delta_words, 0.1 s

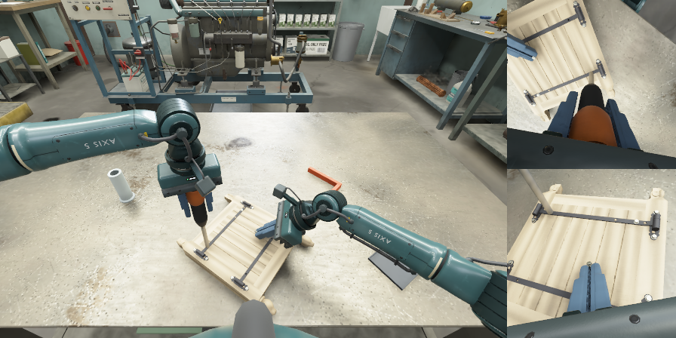R 20 538 357, -70 70 13, 18 0 98, 2. L -120 397 328, 1 100 -2, -94 0 -33, 37. Base. Head 0 41. Camera 584, 0 66 75, 100 0 0

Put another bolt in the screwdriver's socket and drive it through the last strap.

R down 3 tipaway 0 close 2 L up 6 near 1 tipaway 0 close 9 B500500500
